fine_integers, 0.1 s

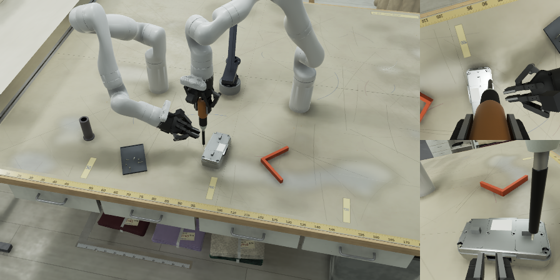R 415 -72 101, -15 85 -50, 98 6 -19, 12. L 467 -19 295, -1 -1 -100, -25 -97 1, 36. Camera 1592 258 1328, -68 -15 -72, -21 98 -1
41498,-7247,10110,-15784,-14988,-6914,1200,46668,-1901,29483,31087,-4031,-119,3610

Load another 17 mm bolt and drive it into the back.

41554,-4556,10250,-18004,-14491,-6661,1200,48612,-1814,27918,31259,-2571,38,49
